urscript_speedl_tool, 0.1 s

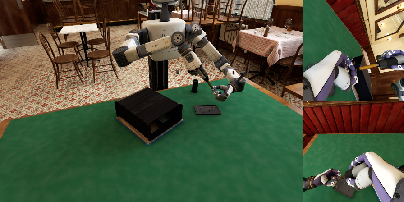R 258 407 861, 58 80 19, 7 18 -98, 26, tips 15 22 124, 24 62 126, 7 64 126, -10 43 56, -22 42 51. L 330 533 892, -99 -16 4, 8 -26 96, 0, tips 18 -39 106, 19 -51 108, 7 -45 64, -10 -42 58, -21 -41 52. Base. Camera 1441, -2 55 83, 100 4 0

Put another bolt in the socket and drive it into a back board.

speedl(in_tool([0.000, -0.003, -0.003, 0.00, 0.00, -0.07]), a=5) # right
rq_move(226) # right
set_thumb([0.000, 0.000, 0.000]) # right
set_index([0.000, 0.000, 0.000]) # right
set_middle([0.000, 0.000, 0.000]) # right
set_ring([0.000, 0.000, 0.000]) # right
set_little([0.000, 0.000, 0.000]) # right
speedl(in_tool([0.009, -0.001, 0.013, -0.05, 0.06, -0.03]), a=5) # left
rq_move(255) # left
set_thumb([0.000, 0.000, 0.000]) # left
set_index([0.000, 0.000, 0.000]) # left
set_middle([0.000, 0.000, 0.000]) # left
set_ring([0.000, 0.000, 0.000]) # left
set_little([0.000, 0.000, 0.000]) # left
set_base([0.000, 0.000, 0.00])
